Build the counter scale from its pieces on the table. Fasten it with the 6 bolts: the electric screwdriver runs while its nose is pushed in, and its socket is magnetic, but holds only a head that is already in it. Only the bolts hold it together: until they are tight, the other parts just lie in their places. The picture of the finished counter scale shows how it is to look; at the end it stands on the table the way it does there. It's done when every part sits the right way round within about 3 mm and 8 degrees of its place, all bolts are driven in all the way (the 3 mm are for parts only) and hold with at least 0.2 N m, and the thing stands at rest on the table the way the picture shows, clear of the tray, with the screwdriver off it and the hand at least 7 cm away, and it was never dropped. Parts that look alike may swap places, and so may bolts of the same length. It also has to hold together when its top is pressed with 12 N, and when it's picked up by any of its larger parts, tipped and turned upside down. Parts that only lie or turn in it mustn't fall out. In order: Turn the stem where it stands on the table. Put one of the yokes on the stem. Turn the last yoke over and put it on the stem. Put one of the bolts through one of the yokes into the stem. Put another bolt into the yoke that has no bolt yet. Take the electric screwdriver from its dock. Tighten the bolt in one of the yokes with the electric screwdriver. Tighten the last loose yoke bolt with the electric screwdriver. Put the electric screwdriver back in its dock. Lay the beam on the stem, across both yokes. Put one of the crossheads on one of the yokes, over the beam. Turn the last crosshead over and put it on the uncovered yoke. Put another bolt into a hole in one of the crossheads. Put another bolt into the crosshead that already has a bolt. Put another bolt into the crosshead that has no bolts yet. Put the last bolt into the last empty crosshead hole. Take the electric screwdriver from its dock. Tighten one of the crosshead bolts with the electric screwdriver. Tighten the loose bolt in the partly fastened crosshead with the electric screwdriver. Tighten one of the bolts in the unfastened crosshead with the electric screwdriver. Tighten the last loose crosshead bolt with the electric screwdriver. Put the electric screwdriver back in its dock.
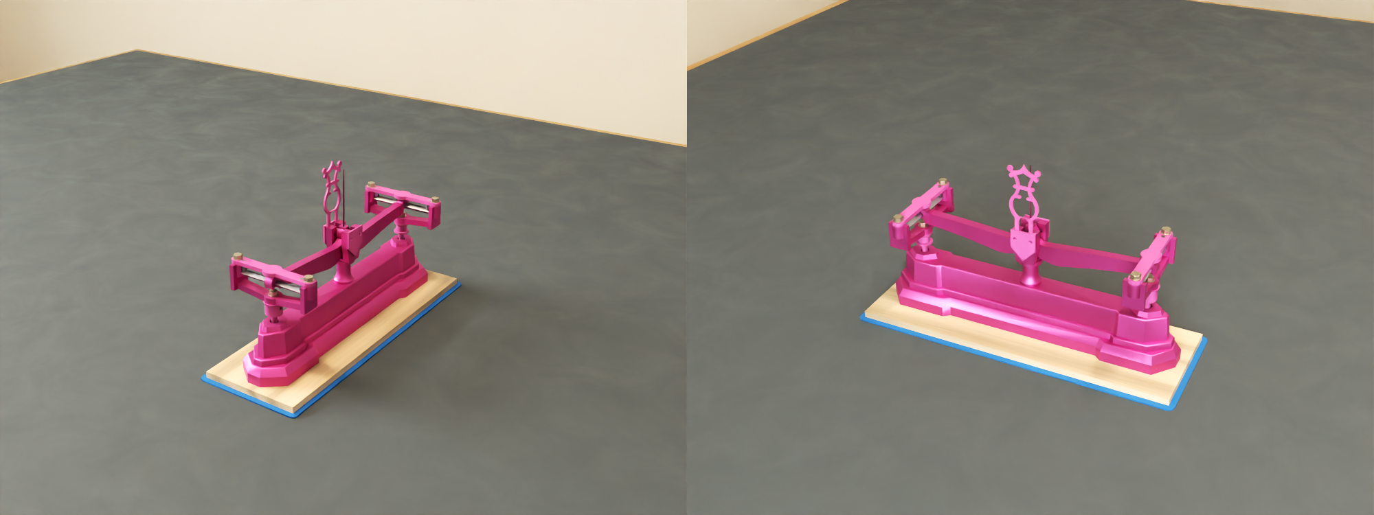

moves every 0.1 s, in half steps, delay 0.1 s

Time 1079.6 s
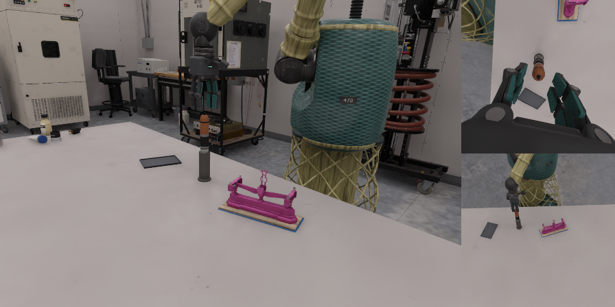C518 R476537496501600502429502429050e565399500

R500510500
R500520500499500502500
R500530500e475500498
R502540500
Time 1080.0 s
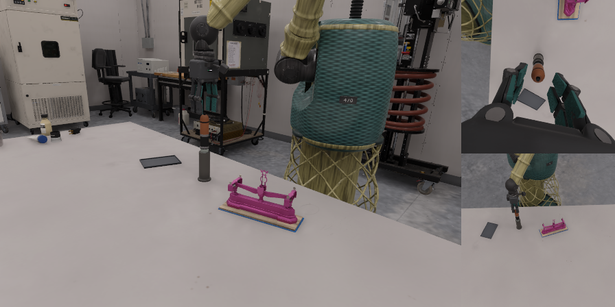C518 R475541496500600501429501430050e561400499

R500548500
R500556500
R500558500e446510489
R500552502
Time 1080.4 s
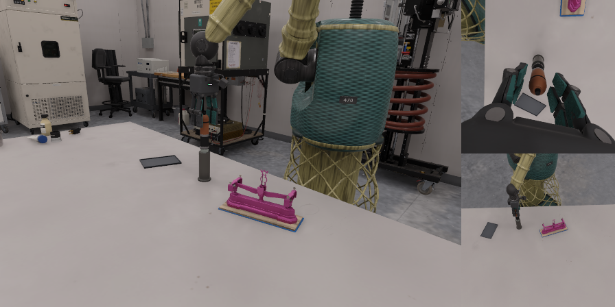C518 R475553496500600501429501429050e551402496

R500546502
R500536500
R502528500
R502516501
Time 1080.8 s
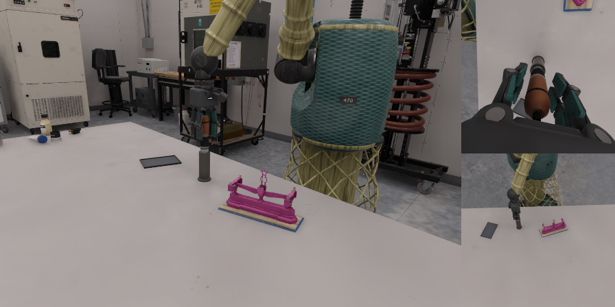C518 R475562496500600501429501429050e543405493

R502508501
hold
hold
R500500500500500500460
R500500500500500500460
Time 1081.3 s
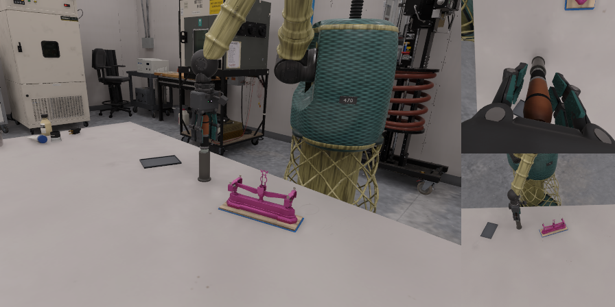C518 R475563496500600501429501429051e541405493

R500500500500500500460
R502498500500500500466
hold
hold
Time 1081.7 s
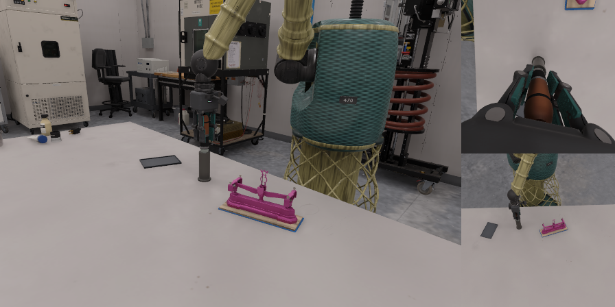C518 R475563496500600501429501429028e542405493

hold
R500494500
R500488500
R502476500e517488510
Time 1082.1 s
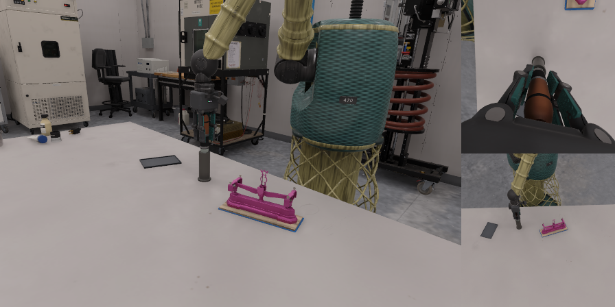C518 R475562496500600501429501429028e543405493

R502464500
R500454500
R500448498
R501442498
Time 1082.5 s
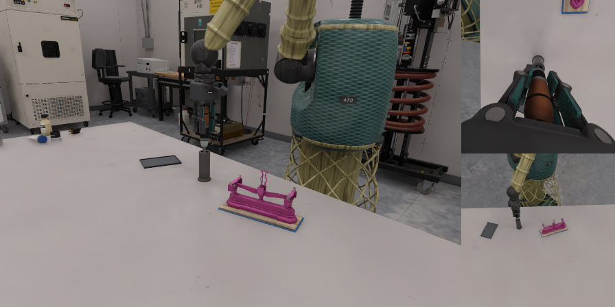C518 R475553496500600501429501429028e551402496

R500434498e554486519
R500436500
R500442500
R502452500
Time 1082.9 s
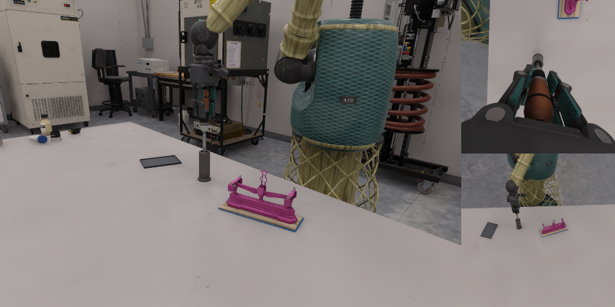C518 R475540496500600501429501429028e563399500

R502460500
R500474500e511488518
R500484500e496484524
R500492500
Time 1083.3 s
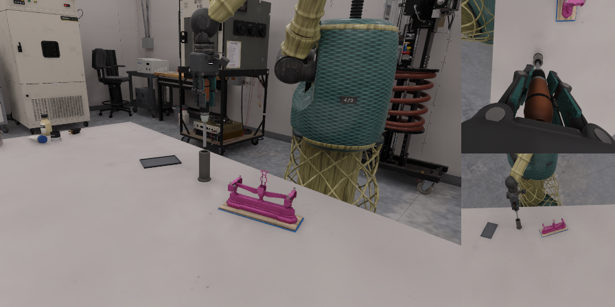C518 R475534496500600501429501429028e566397503

hold
hold
hold
hold
